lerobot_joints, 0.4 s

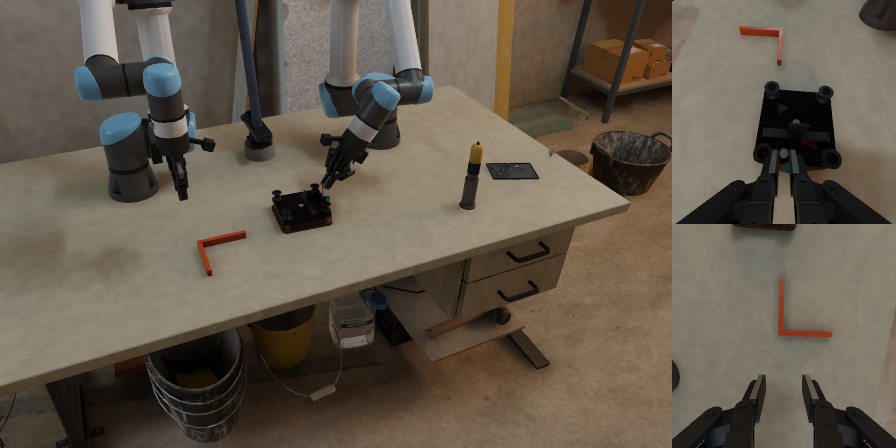R joints -6 -15 125 110 90 -96, 431 -327 961, 0 0 -100, 100 0 0, 40. L joints 11 3 133 143 55 -77, 417 73 879, -3 -58 -82, -100 0 3, 11. Camera 1672 -469 1715, -74 33 -59, 40 91 1
{"right_j1.pos": -6.3, "right_j2.pos": -15.2, "right_j3.pos": 124.8, "right_j4.pos": 109.7, "right_j5.pos": 90.1, "right_j6.pos": -96.4, "right_grip.pos": 47, "left_j1.pos": 10.9, "left_j2.pos": 3.2, "left_j3.pos": 133.1, "left_j4.pos": 142.6, "left_j5.pos": 55.1, "left_j6.pos": -76.7, "left_grip.pos": 12}

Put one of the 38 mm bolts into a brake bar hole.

{"right_j1.pos": -6.4, "right_j2.pos": -15.2, "right_j3.pos": 124.8, "right_j4.pos": 109.7, "right_j5.pos": 90.1, "right_j6.pos": -96.4, "right_grip.pos": 47, "left_j1.pos": 10.9, "left_j2.pos": 3.7, "left_j3.pos": 133.3, "left_j4.pos": 143.5, "left_j5.pos": 55.1, "left_j6.pos": -76.6, "left_grip.pos": 0}
